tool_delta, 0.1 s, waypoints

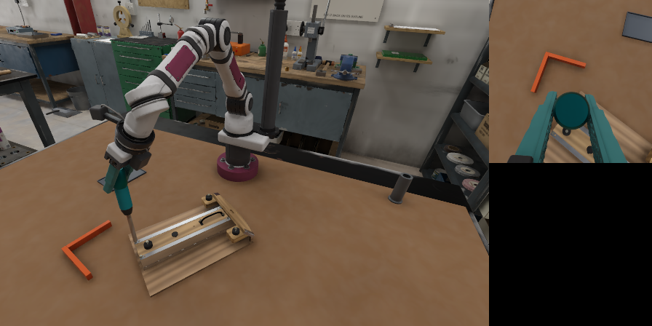R -280 364 452, -49 86 15, 39 6 92, 34. Camera 599, 2 55 83, 100 -4 0

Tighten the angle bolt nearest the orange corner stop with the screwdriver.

R492487495495506497491
